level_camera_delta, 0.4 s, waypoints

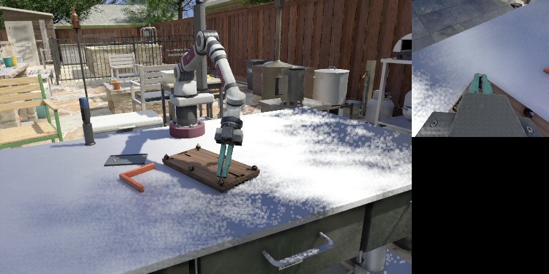R 36 386 829, -22 75 -62, -95 -3 30, 6. Camera 444, -1 31 95, 100 3 0

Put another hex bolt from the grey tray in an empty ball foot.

R500503500500500500494
